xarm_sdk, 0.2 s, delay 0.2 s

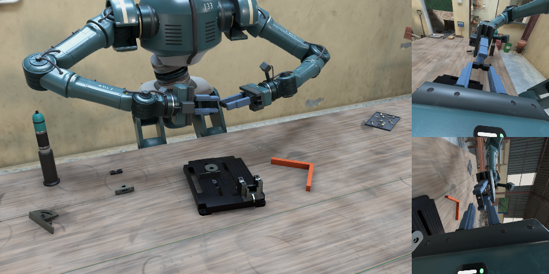R 384 -30 216, 2 99 -14, -13 14 98, 25. L 385 11 210, 2 -99 -14, -99 0 -13, 36. Base. Camera 1364 -460 655, -82 34 -45, 38 92 0
right.set_servo_cartesian([384.3, -30.2, 216.1, 97.9, 7.6, 179.8])
right.set_gripper_position(194)
left.set_servo_cartesian([384.5, 11.3, 210.3, -137.5, -79.2, -131.7])
left.set_gripper_position(278)
base.move(0.0, 0.0, 0.0)

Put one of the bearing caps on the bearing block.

right.set_servo_cartesian([384.4, -14.5, 214.3, 98.4, 7.4, 179.4])
right.set_gripper_position(189)
left.set_servo_cartesian([384.5, 11.4, 210.6, -137.4, -79.2, -131.9])
left.set_gripper_position(188)
